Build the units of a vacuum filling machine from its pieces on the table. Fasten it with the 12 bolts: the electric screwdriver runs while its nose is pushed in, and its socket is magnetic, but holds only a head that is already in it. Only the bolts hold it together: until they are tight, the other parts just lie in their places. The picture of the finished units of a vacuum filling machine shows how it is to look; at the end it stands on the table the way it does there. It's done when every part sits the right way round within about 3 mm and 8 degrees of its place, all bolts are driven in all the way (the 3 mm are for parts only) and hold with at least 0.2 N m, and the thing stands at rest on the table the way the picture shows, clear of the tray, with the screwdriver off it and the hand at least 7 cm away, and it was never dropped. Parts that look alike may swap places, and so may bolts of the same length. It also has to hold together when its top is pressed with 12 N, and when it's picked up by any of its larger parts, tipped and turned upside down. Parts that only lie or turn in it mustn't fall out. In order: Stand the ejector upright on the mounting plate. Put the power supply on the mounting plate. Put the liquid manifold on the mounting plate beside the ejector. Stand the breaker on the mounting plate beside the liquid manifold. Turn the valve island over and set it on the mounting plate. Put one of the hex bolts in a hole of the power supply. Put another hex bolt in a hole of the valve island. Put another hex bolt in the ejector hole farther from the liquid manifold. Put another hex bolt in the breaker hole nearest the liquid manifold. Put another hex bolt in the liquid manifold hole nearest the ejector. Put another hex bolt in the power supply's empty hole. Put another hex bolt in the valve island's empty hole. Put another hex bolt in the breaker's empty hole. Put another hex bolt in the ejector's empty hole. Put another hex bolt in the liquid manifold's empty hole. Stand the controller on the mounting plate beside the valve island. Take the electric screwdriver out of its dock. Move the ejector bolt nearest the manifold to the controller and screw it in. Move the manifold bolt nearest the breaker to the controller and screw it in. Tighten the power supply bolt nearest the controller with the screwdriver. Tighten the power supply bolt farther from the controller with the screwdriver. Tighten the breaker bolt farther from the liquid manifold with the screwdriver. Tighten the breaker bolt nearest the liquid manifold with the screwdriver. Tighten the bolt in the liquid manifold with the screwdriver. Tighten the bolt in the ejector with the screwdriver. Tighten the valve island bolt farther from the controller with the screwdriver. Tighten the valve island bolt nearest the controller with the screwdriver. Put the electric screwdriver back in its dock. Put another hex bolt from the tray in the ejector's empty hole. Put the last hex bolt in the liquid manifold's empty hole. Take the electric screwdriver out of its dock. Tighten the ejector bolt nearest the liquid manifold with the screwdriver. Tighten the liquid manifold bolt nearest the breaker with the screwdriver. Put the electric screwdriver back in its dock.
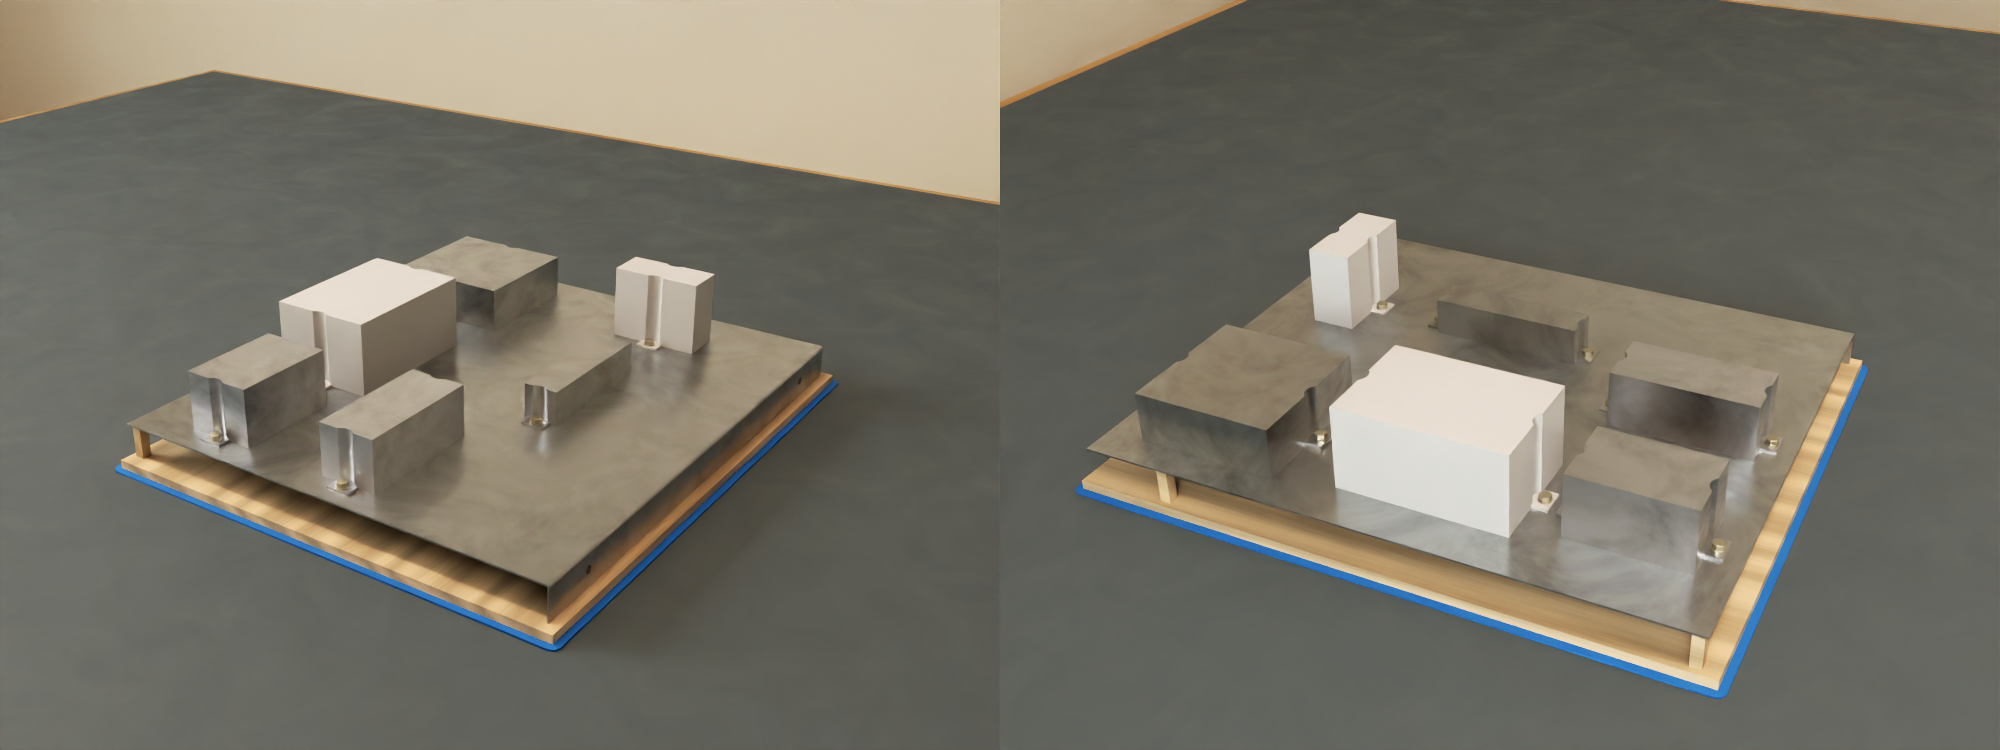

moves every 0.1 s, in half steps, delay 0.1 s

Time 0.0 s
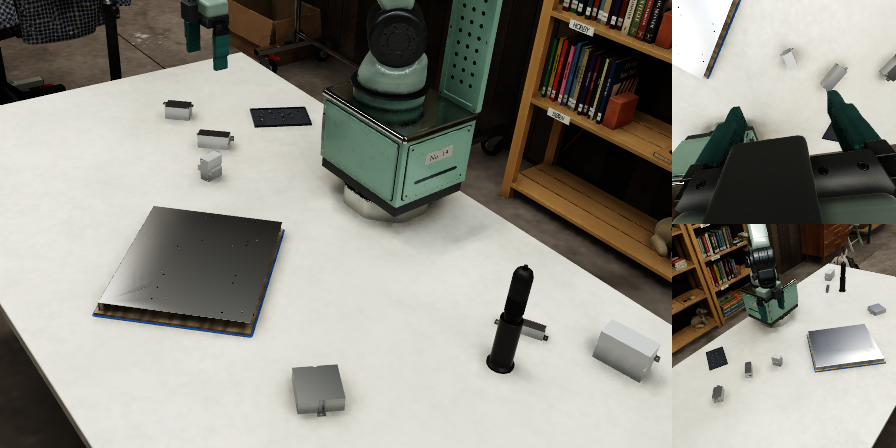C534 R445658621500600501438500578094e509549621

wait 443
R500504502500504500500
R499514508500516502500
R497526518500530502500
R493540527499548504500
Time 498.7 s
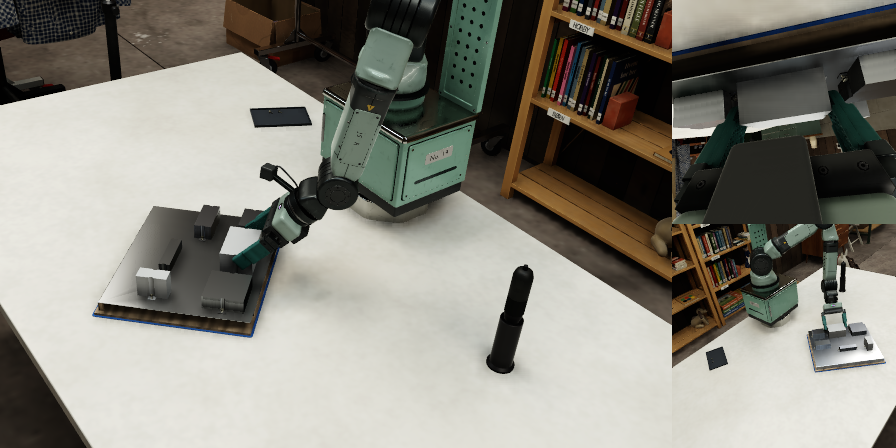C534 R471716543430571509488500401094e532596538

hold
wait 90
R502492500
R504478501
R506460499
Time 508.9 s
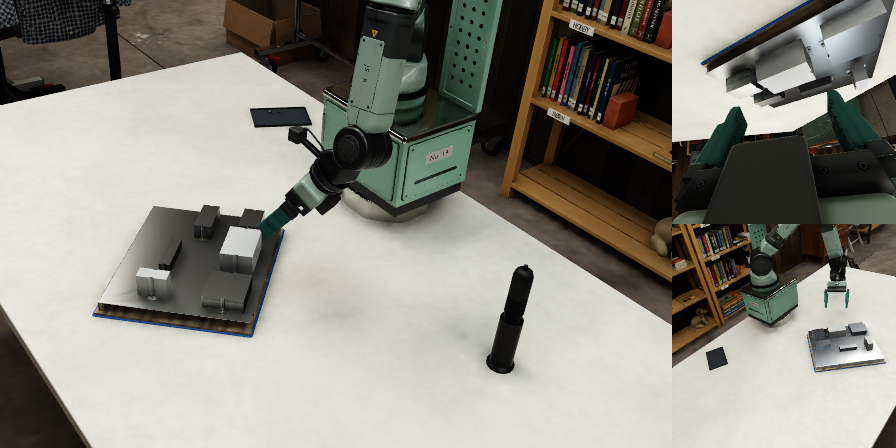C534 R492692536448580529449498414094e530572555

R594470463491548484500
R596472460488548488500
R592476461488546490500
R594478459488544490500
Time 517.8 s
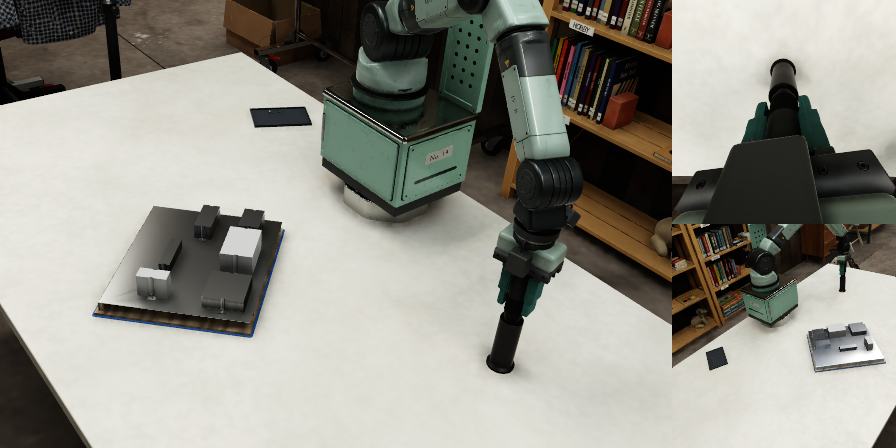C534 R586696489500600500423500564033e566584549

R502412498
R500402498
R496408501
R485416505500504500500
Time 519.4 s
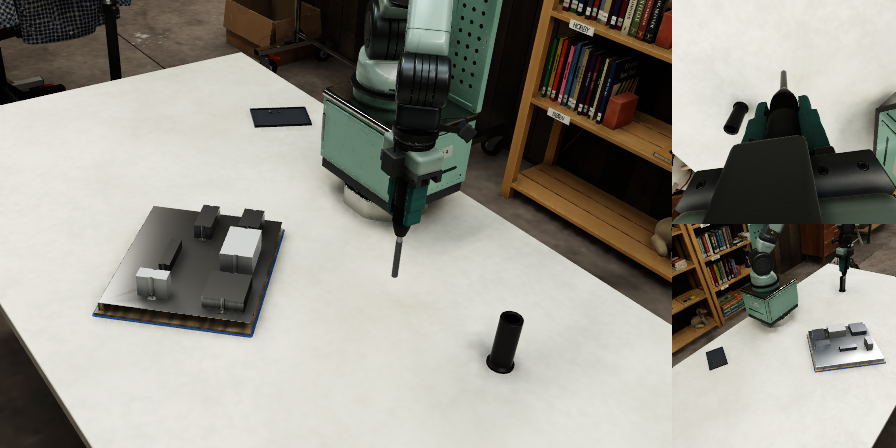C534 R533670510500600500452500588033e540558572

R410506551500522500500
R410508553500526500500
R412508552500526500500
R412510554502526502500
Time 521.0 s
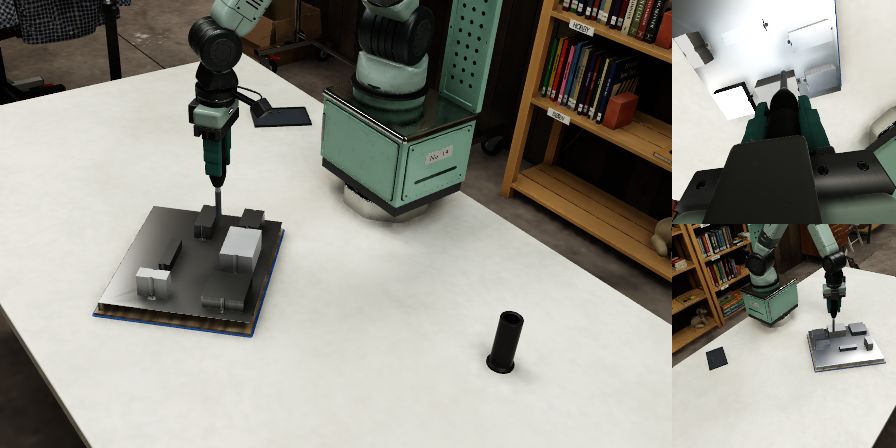C534 R455680553501600500526500597033e503563578

R476540512500508502500
R493538503
R500530500500500500500
hold
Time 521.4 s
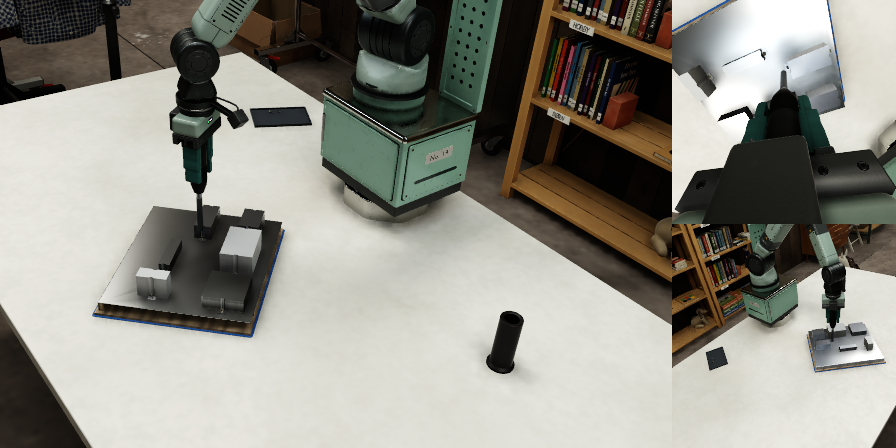C534 R450688555500600500531500595033e498567575

R500502500
hold
hold
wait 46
R501502504
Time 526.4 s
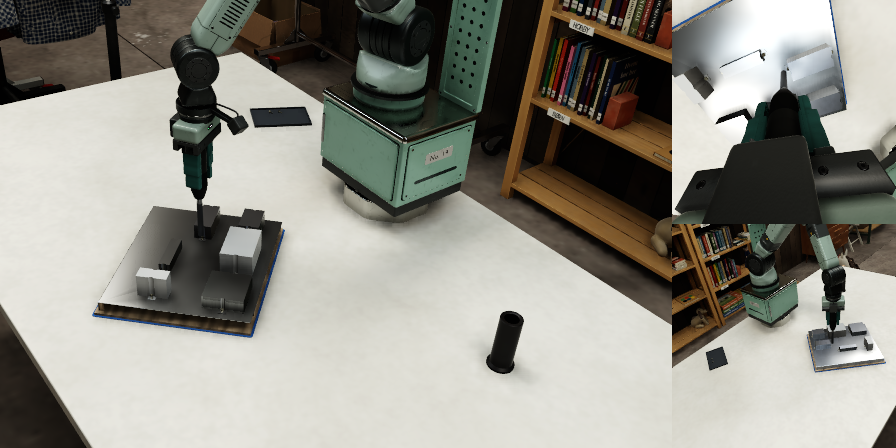C534 R450689555500600500531500595033e497567575

R501504508
R500504510
R501504508498498500500
R501506506
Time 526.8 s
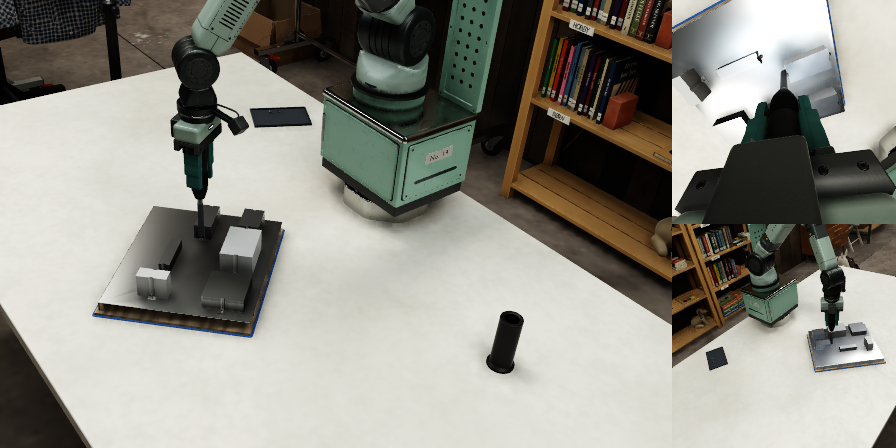C534 R450690557500600499530501595033e496567576

R502504502500500500500
hold
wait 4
R500500500
R500502500
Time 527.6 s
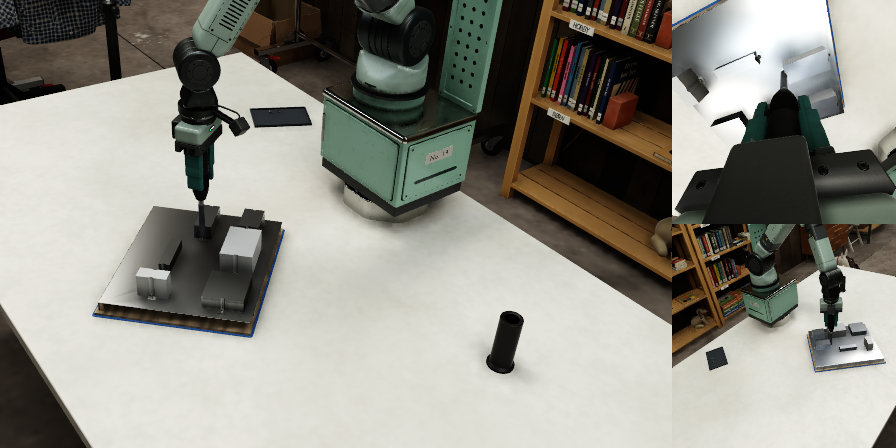C534 R450691557500600499530501595033e496568576

R498502500500490500500
R496502499500474500500
R498502500500464500500
R500502498500462500500
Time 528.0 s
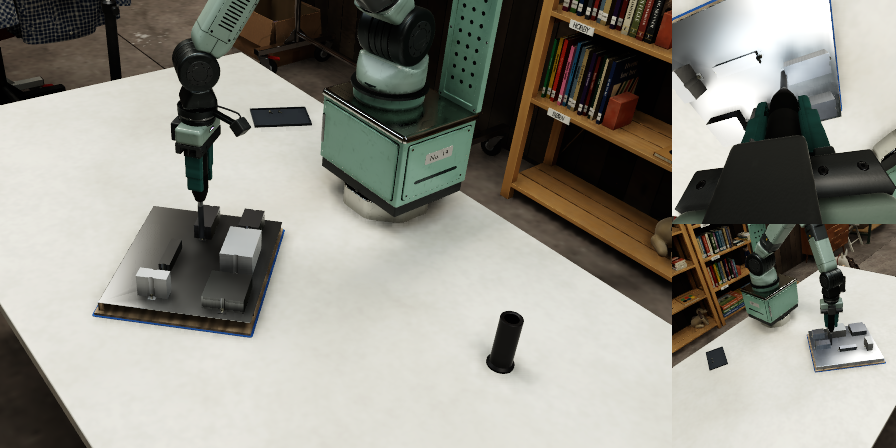C534 R450692557501600500518500598033e495568577

R500502498500462502500
R502500498498462502500
R502502498498464500500
R504502499498464500500
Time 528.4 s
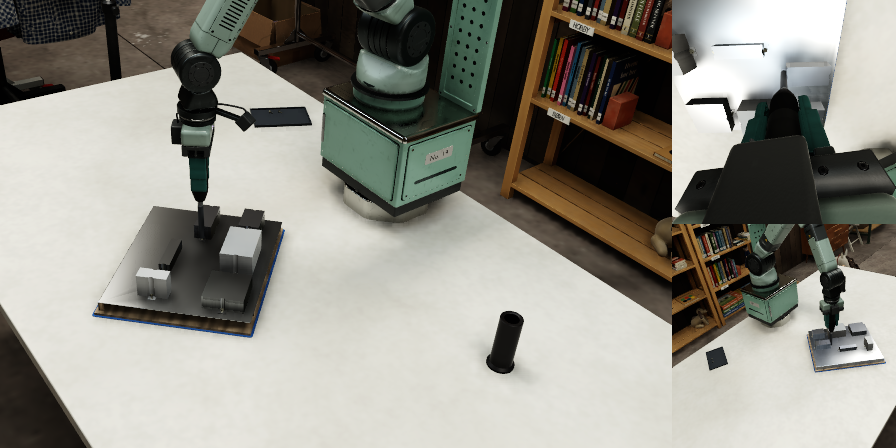C534 R450692557500600500489500599033e493567579

R504502501498464500500
R504500503498464500500
R501500504500464498500
R499502504500464498500
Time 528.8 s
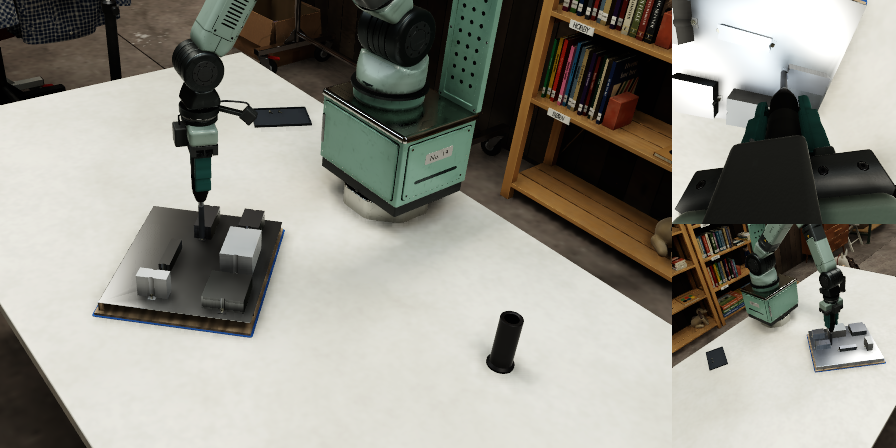C534 R450692557500600499463501593033e492567582

R498502502500464500500
R498500500500462500500
R496500499500464500500
R496500497500464500500
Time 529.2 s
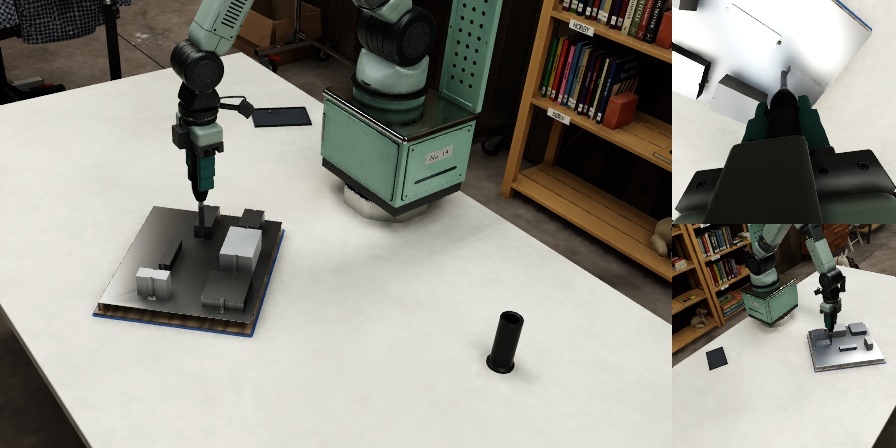C534 R450692558500600500439500579033e490567584

R498502498500474500500
R500502498
R502500498498498502500
hold
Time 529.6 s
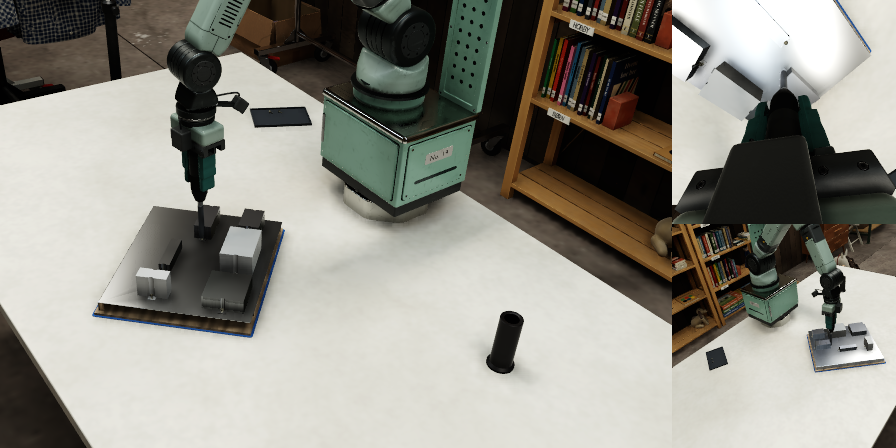C534 R450692557501600500427500569033e489567585

hold
R500502498
hold
hold
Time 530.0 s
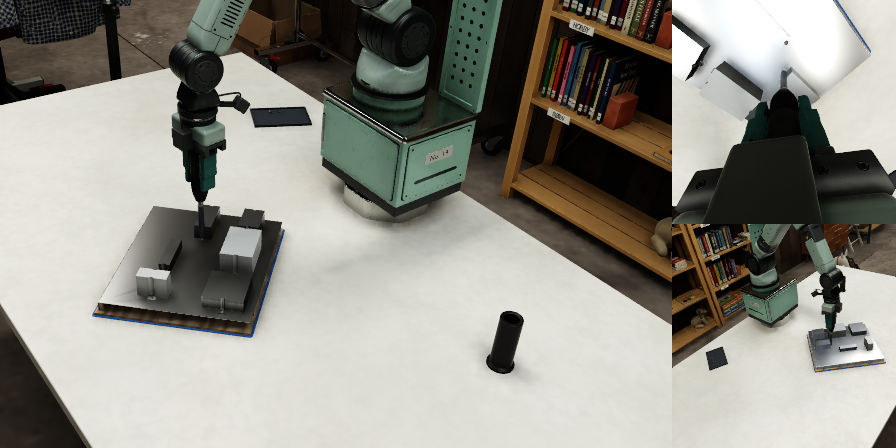C534 R450692557500600500427500569033e489567585

hold
hold
hold
hold
hold
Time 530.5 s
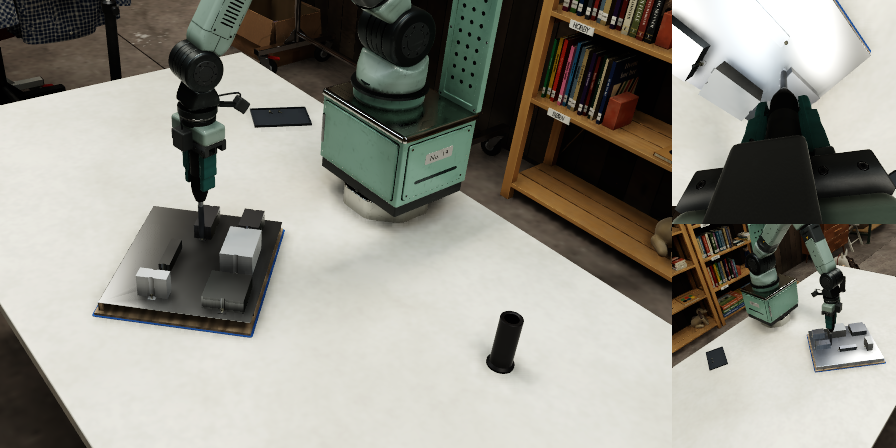C534 R450692557500600500427500569033e489567585

R500502498498496500500
R503502496498480500500
R503502494498468500500
R503500496498464500500
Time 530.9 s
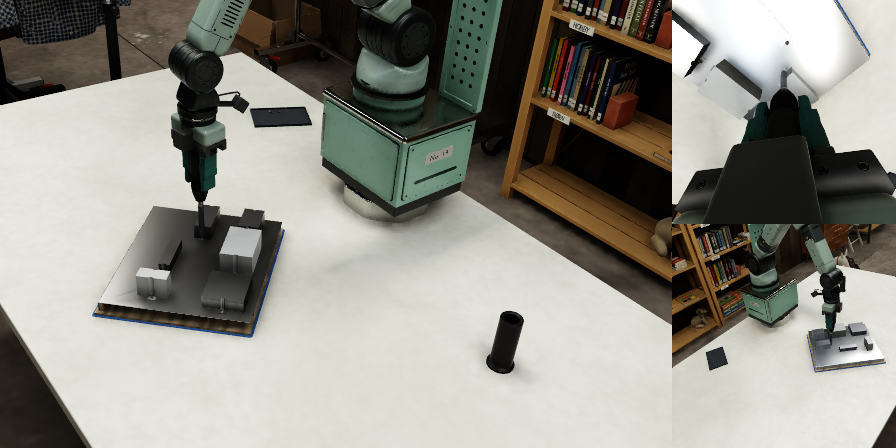C534 R450692557500600501421500561033e489567585

R502500500498462500500
R501500504498462500500
R501500504498464500500
R499500504500464500500
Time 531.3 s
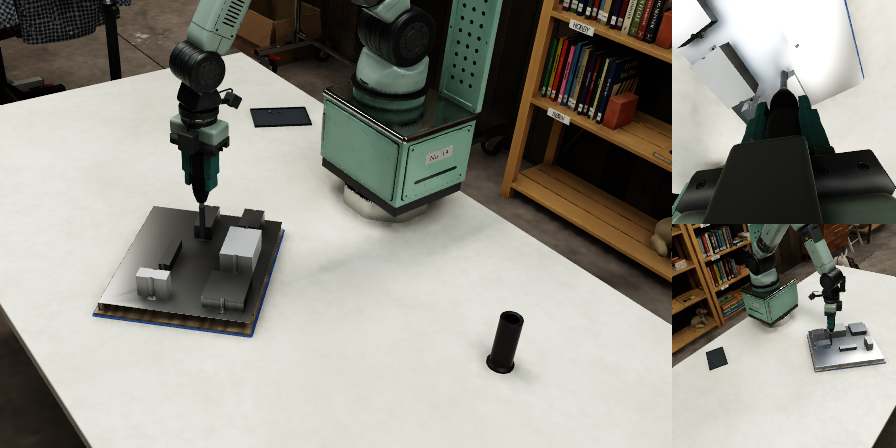C534 R450692557500600500407500537033e487567588

R498502502500464500500
R498502502500464500500
R496502501502464500500
R498500498502464500500
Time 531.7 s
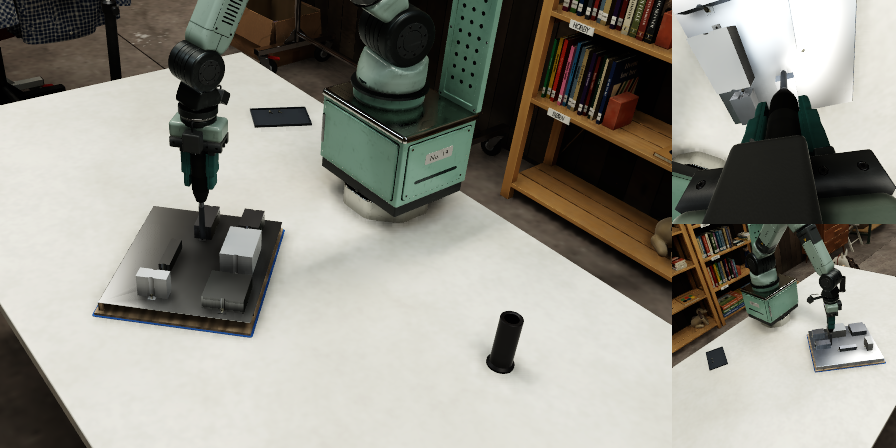C534 R450692558500600499400500510033e485568591

R498500498500464500500
R499500496500464502500
R501502496500464502500
R503502496498464502500
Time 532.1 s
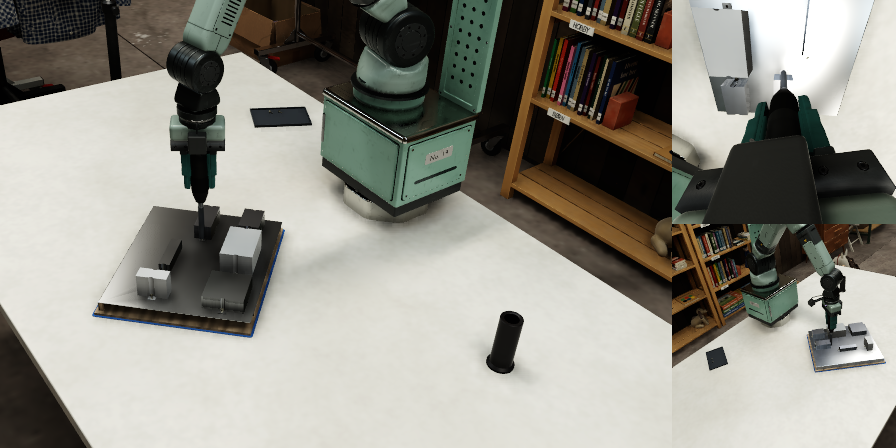C534 R450692557500600501402500482033e484568592

R502500498498470500500
R502500500498484500500
R500502502
R500502500498500500500
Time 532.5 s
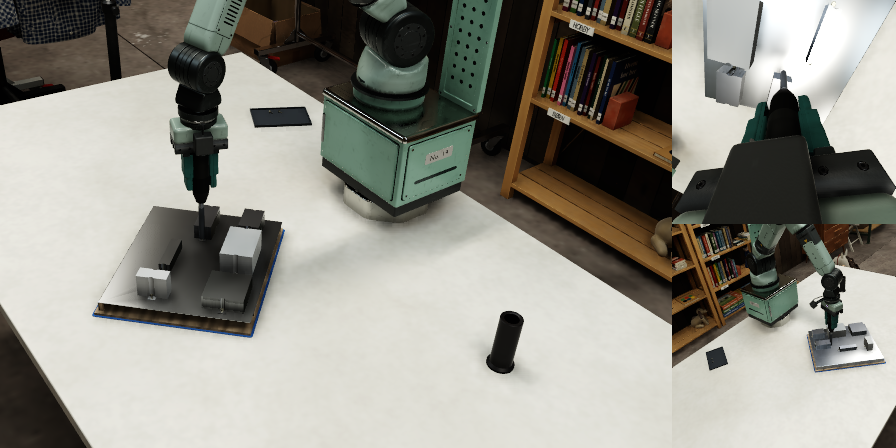C534 R450692557500600500406500465033e483568594

hold
hold
hold
hold
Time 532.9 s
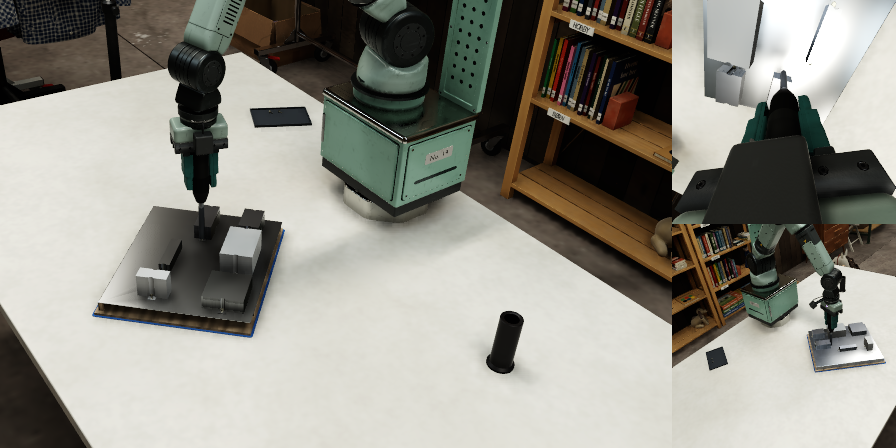C534 R450692557500600500406500465033e483568594

hold
hold
hold
hold
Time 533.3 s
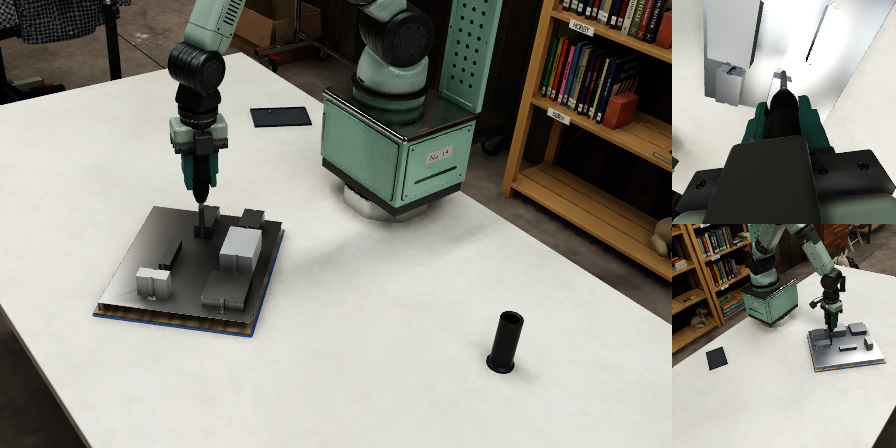C534 R450692557500600500406500465033e483568594

hold
hold
R502492500
R502480498
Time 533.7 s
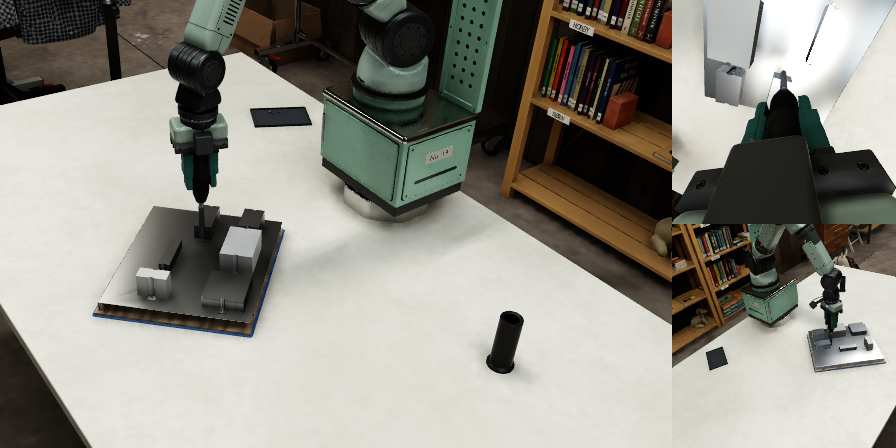C534 R450692557500600500406500465033e483568594

R501462496
R499448494
R501444494500512500500
R509452495500530500500
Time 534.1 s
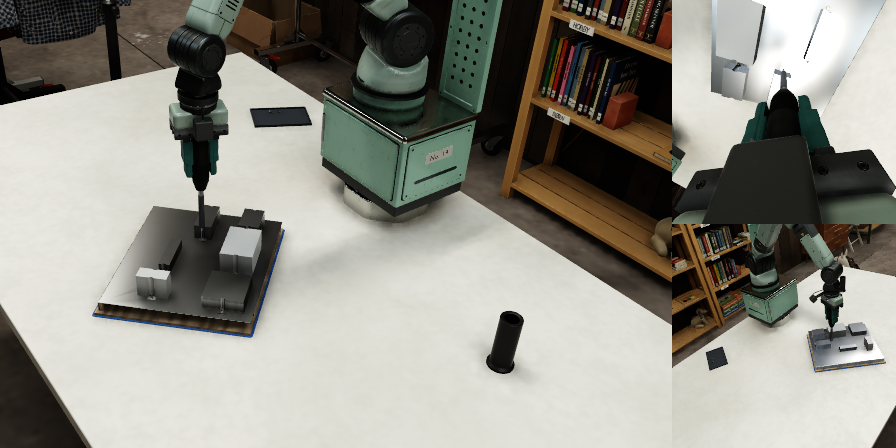C534 R450682556500600500405500468033e488563597

R514468498500546500500
R520486499500558500500
R522494500500564500500
R522496502500564498500
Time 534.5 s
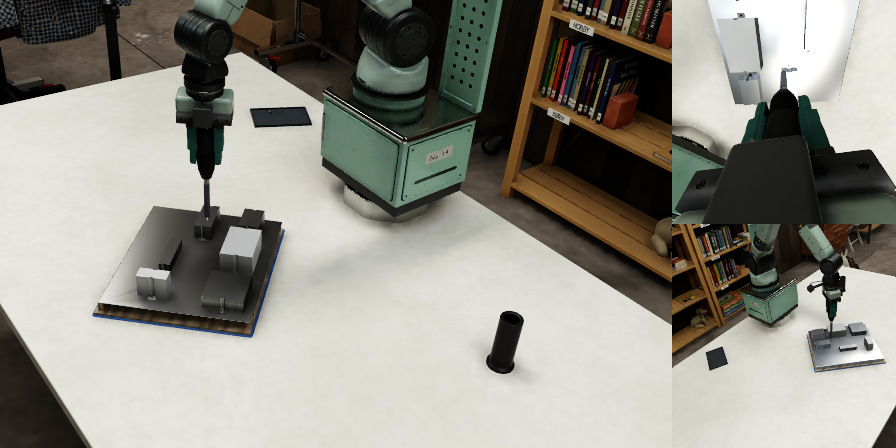C534 R454678556499600500400499509033e494559595

R522494502500564498500
R522494500500564500500
R522494500500564500500
R520494499500564500500
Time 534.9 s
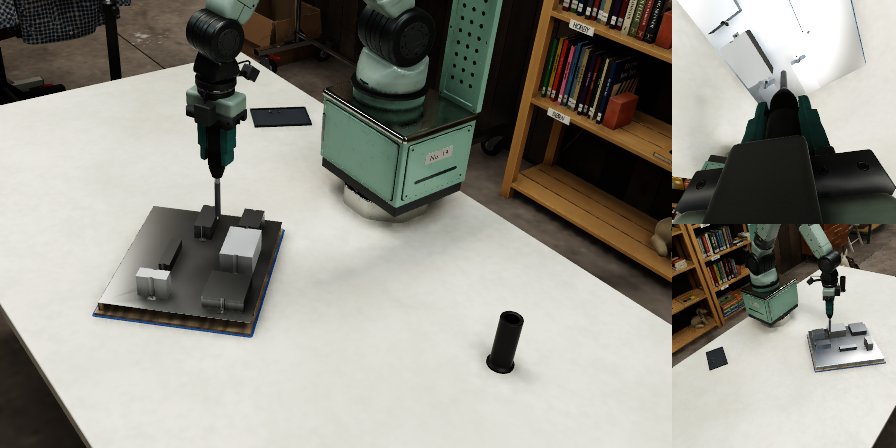C534 R459677556500600500416500555033e500557592

R520496501500564498500
R522496502500566498500
R522494502500566500500
R522494500500564500500
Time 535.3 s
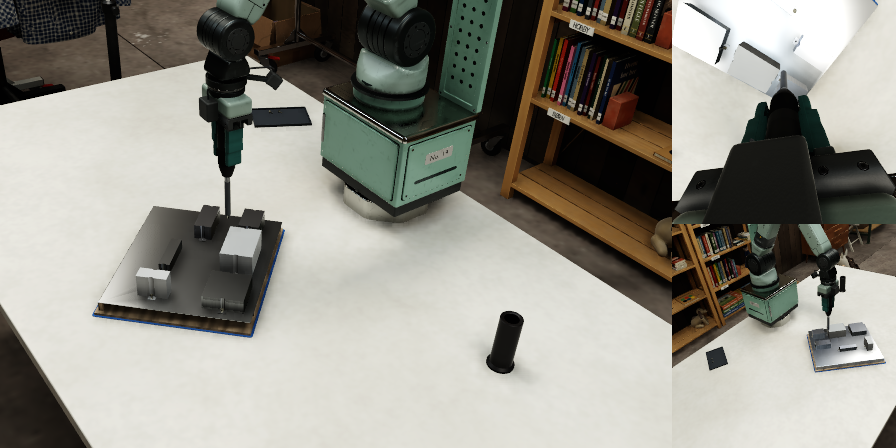C534 R464677556500600500452500588033e505556590

R522496500500564500500
R522496500500564500500
R522494500500566500500
R522494500500564498500
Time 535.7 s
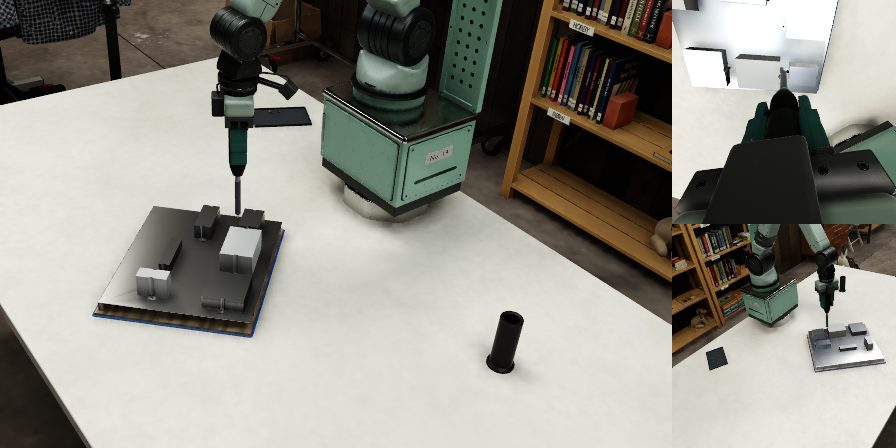C534 R469676556500600500499500600033e510554588

R518506501500554498500
R512520502500540500500
R508534501500524500500
R504542501
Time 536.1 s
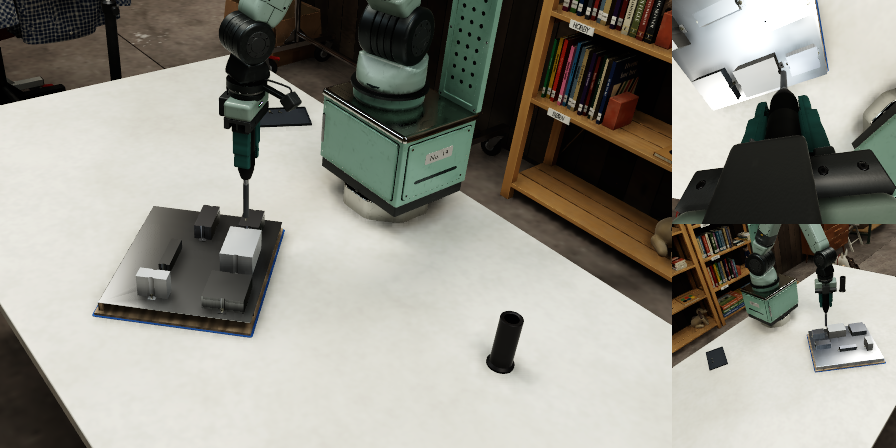C534 R472680557500600500530500595033e511556585

R500542500
R500534500
R500522500
hold
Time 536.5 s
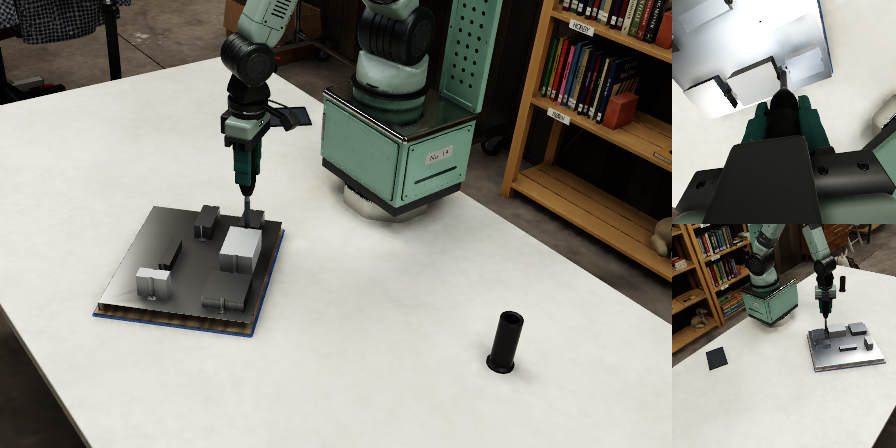C534 R472688556500600499531500595033e506559581

hold
hold
hold
hold
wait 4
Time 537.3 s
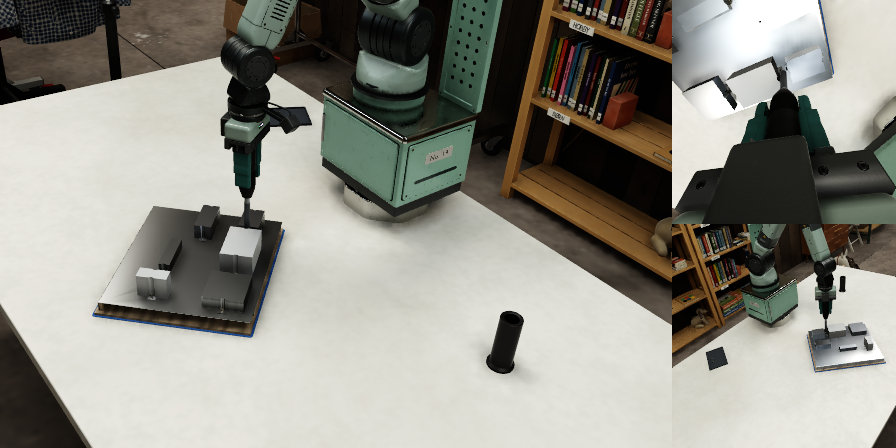C534 R472688556501600499531500595033e506559581

R500500498
R501504494
R501508492
R501508494
R501506496
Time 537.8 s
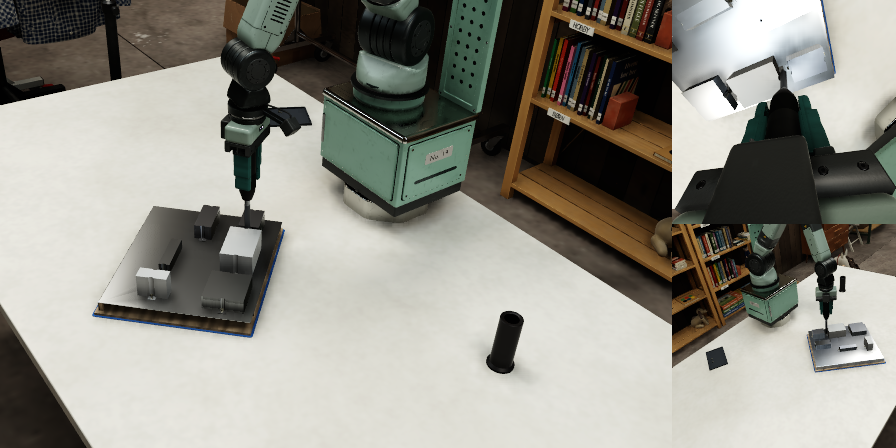C534 R472689555501600500531500595033e506560579

R501506496
R500504498
hold
hold
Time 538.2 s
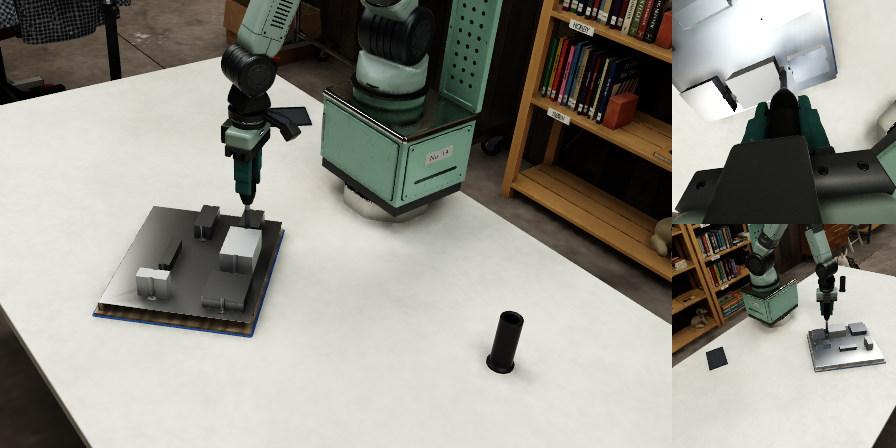C534 R472691555500600500530500595033e505561578

R500498500498500500500
hold
hold
R500498498
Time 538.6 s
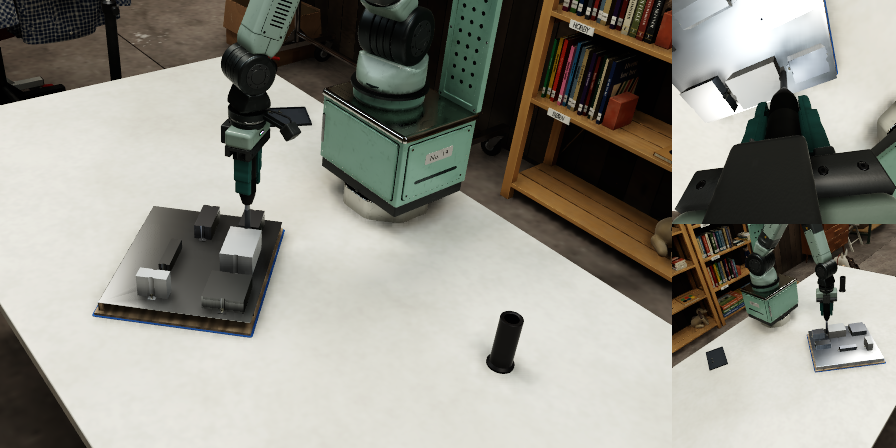C534 R472691555500600500531500595033e505561579

R500500498
R500502498
hold
R500502500
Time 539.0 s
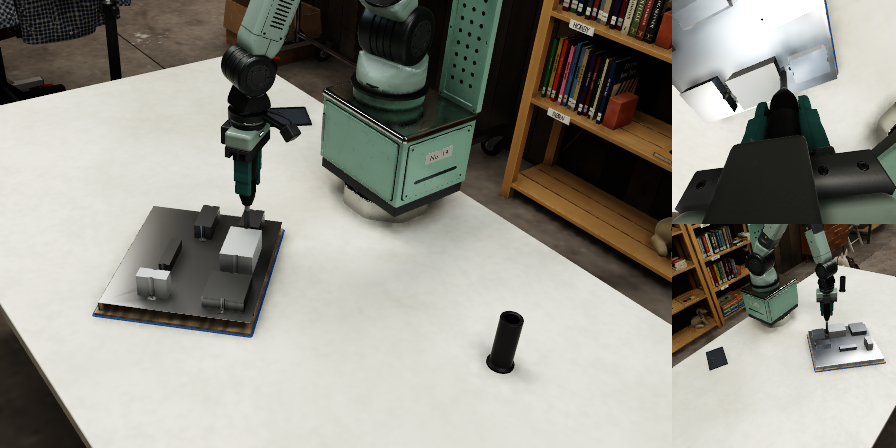C534 R472691555500600500530500595033e505561578

hold
R500502500
hold
hold
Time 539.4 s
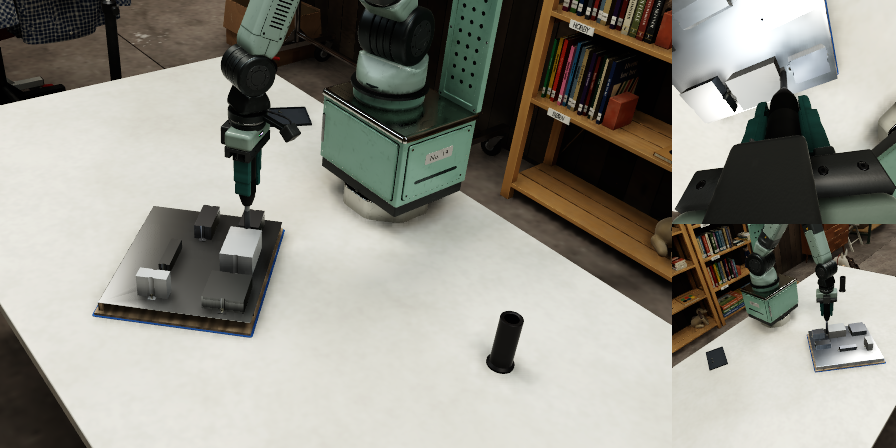C534 R472691555501600499530500595033e505561578

hold
hold
hold
R500500498
hold
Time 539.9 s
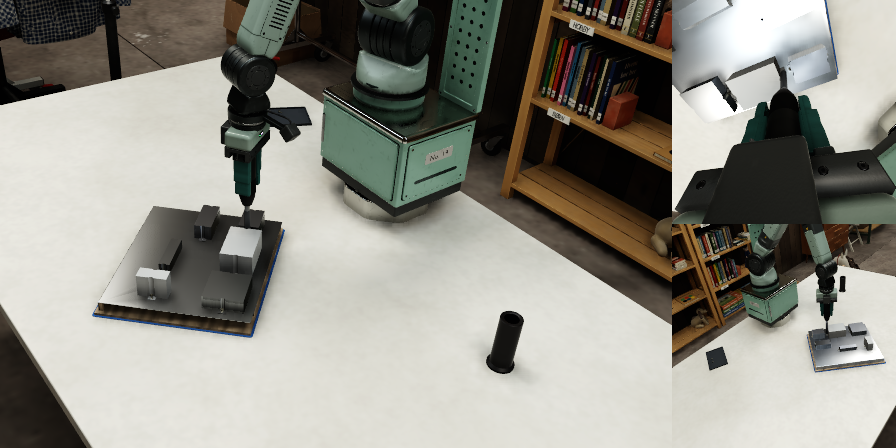C534 R472691555500600500531500595033e505561578

R500502500
hold
hold
hold
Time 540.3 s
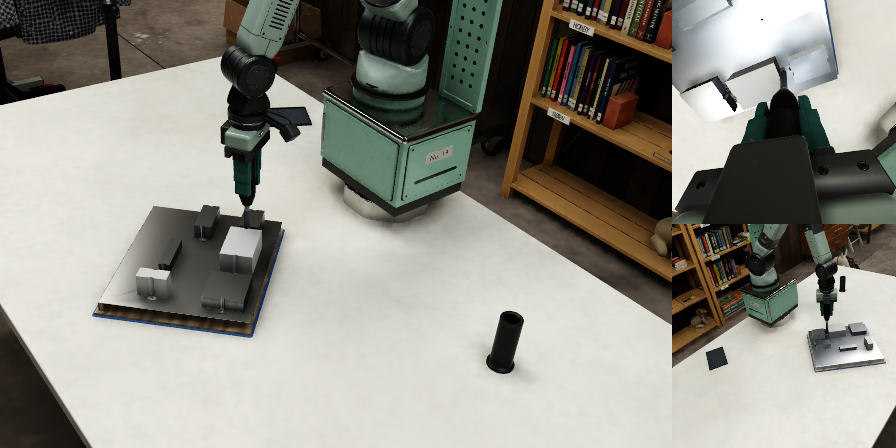C534 R472691555501600500530500595033e505561578

hold
hold
hold
hold
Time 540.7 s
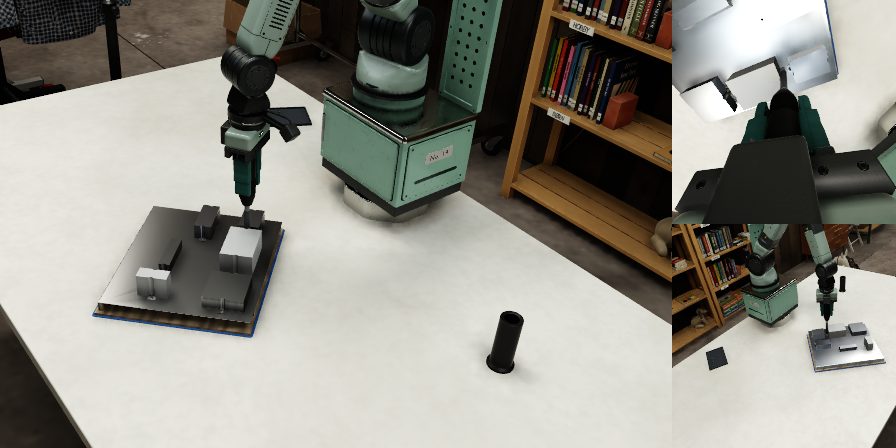C534 R472691555501600500530500595033e505561578

hold
R500500500
R500500502
R498500502
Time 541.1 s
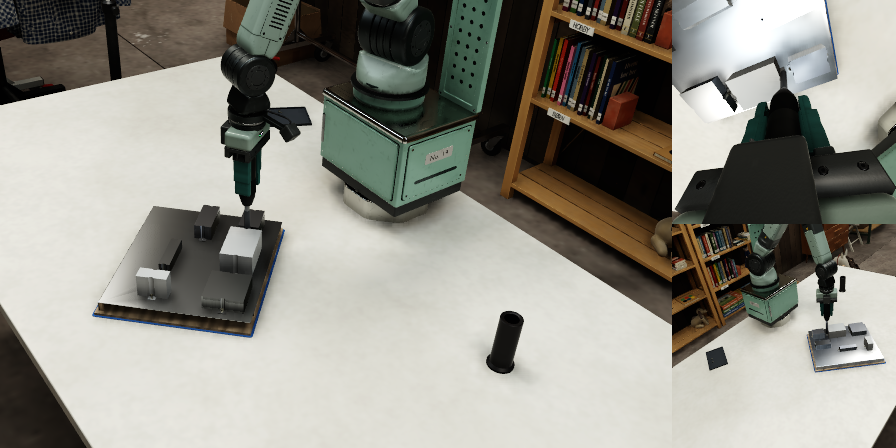C534 R472691555501600499530501595033e504561579

R498500500
R498500498
hold
R500502498
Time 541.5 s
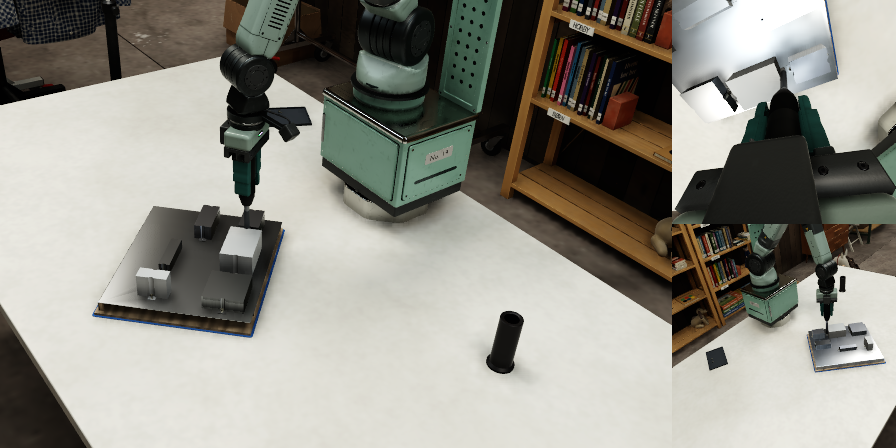C534 R472691555501600499531500595033e504562579

R501500496
R503500496
hold
R504500499
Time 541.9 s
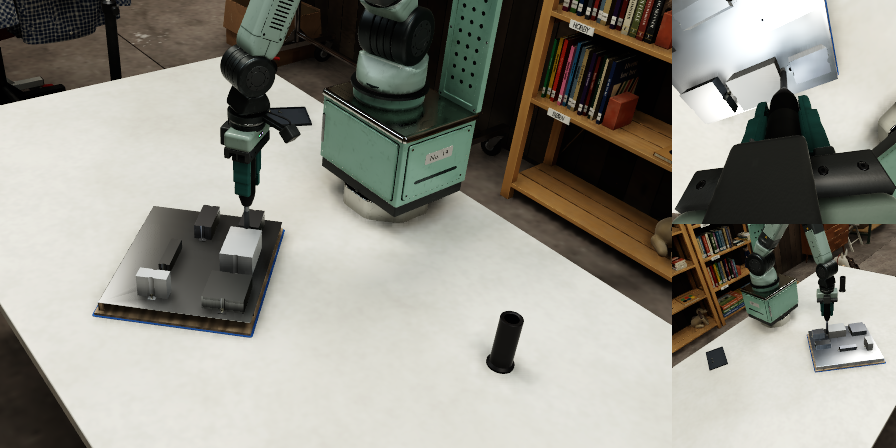C534 R472691555500600500530500595033e505562578

hold
R504500501
hold
hold
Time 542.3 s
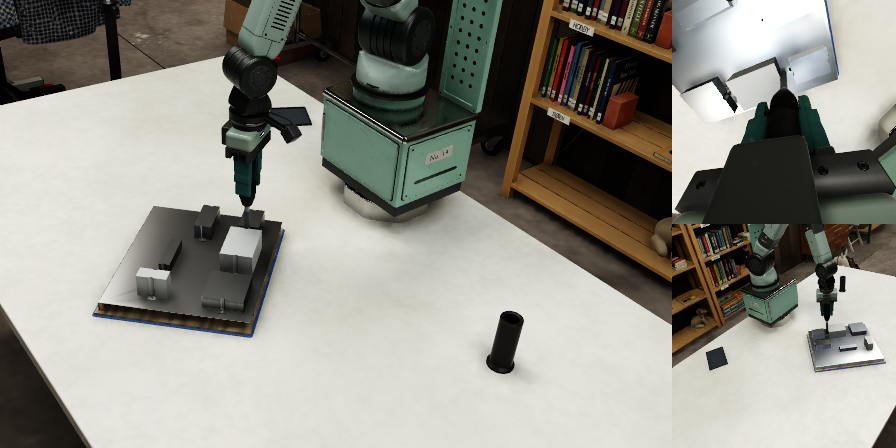C534 R472691555499600500530501595033e505561578

R502500502
R500500502
hold
R500500500
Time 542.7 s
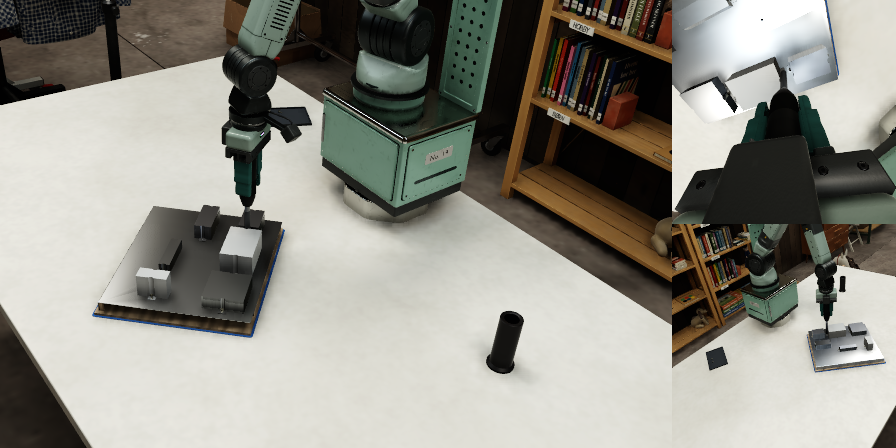C534 R472692555500600499530501595033e504561579

R498500500
R500500500
R500502498
hold
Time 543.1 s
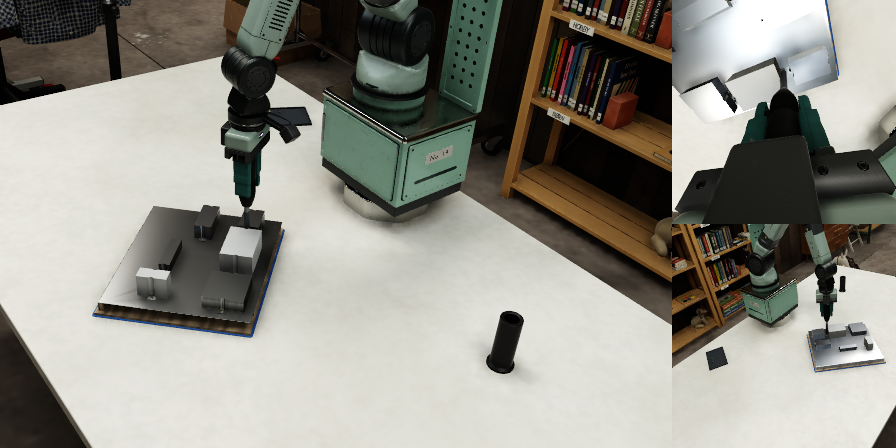C534 R472692555500600499531501595033e504562578

hold
R502500498
hold
hold
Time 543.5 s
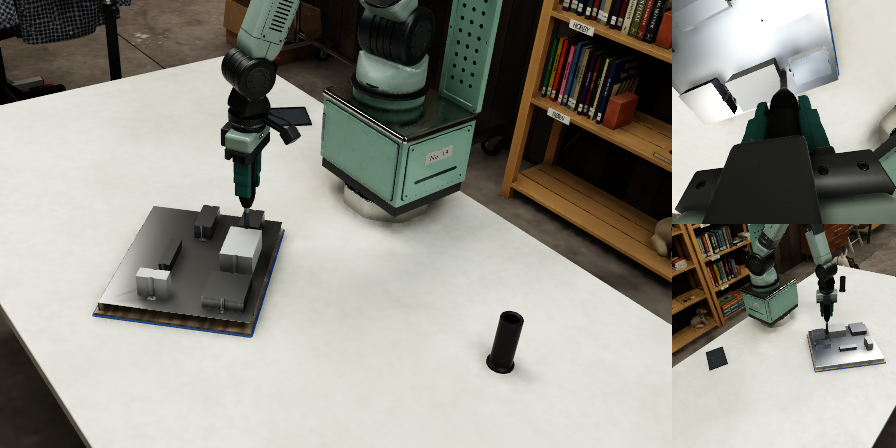C534 R472692555500600500530500595033e504562578

R500502500
hold
R502500498
R502500498
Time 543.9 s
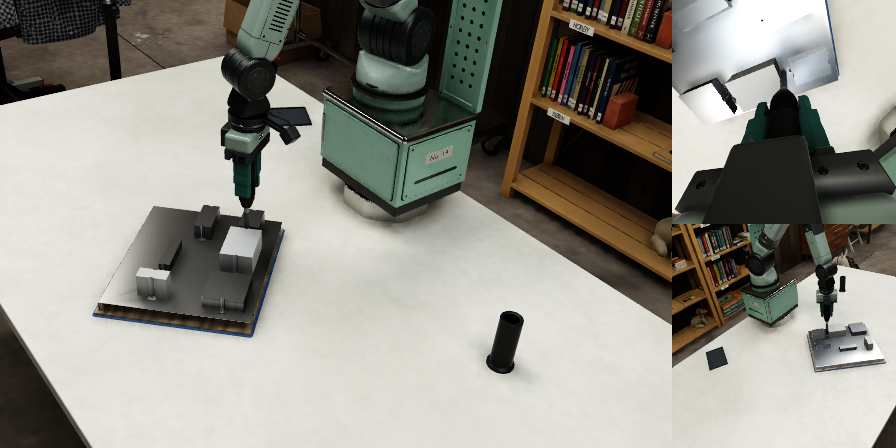C534 R472692555500600500531500595033e504562578

hold
hold
hold
Re503502494
hold
